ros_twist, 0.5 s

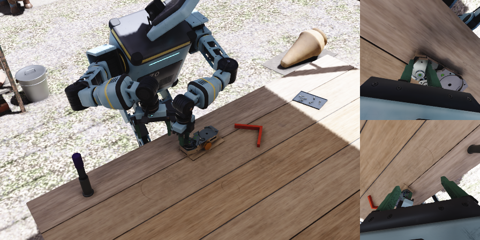R 556 -302 267, 0 0 -100, -51 -86 0, 104. L 459 -111 59, -7 -2 -100, -36 93 1, 31. Base. Camera 1666 -848 1288, -67 41 -62, 57 82 -8

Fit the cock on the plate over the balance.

right_twist: {linear: {x: 0.000, y: 0.000, z: 0.000}, angular: {x: 0.00, y: 0.00, z: 0.00}}
right_gripper: {position: 0.104}
left_twist: {linear: {x: 0.002, y: -0.001, z: -0.006}, angular: {x: 0.00, y: 0.00, z: 0.00}}
left_gripper: {position: 0.021}
cmd_vel: {linear: {x: 0.000, y: 0.000}, angular: {z: 0.000}}
